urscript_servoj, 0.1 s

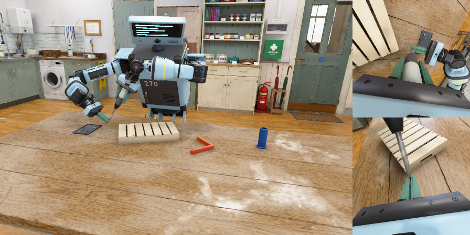R joints 92 58 -76 99 122 -54 110, 499 -180 62, -1 79 -62, 100 1 0, 2. L joints 121 15 -84 91 98 -67 76, 501 -88 195, 0 -51 -86, 1 -86 51, 35. Torso joints 361. Base. Camera 1623 489 491, -93 -22 -31, -24 97 2
servoj([1.6051, 1.0120, -1.3338, 1.7323, 2.1272, -0.9406, 1.9272]) # right
rq_move(251) # right
servoj([2.1111, 0.2571, -1.4598, 1.5928, 1.7125, -1.1665, 1.3286]) # left
rq_move(173) # left
set_torso([0.361])
set_base([0.000, 0.000, 0.0000])

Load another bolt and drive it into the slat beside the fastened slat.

servoj([1.6051, 1.0118, -1.3312, 1.7344, 2.1315, -0.9388, 1.9254]) # right
rq_move(255) # right
servoj([2.1056, 0.2531, -1.4630, 1.5960, 1.7049, -1.1584, 1.3335]) # left
rq_move(196) # left
